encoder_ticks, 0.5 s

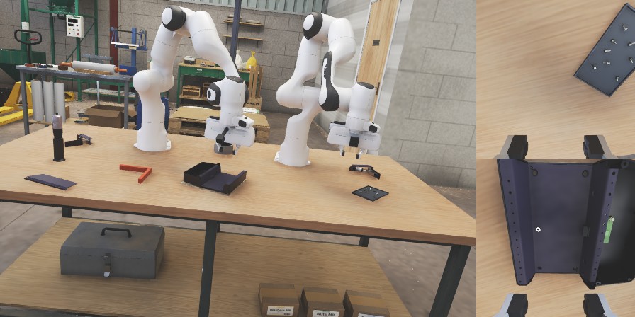R joints 71 18 -24 129 13 36 57, 437 29 138, -1 0 -100, -33 -94 0, 48. L joints 11 -12 -39 158 -14 32 -31, 406 526 165, 0 -1 -100, 25 97 -1, 47. Camera 1781 46 527, -95 2 -30, -1 99 10
2851,2253,1772,3511,2195,2457,2691,48,2168,1910,1603,3851,1894,2414,1697,47

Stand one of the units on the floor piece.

2851,2253,1772,3511,2195,2457,2691,48,2046,1901,1515,3880,1829,2389,1641,44
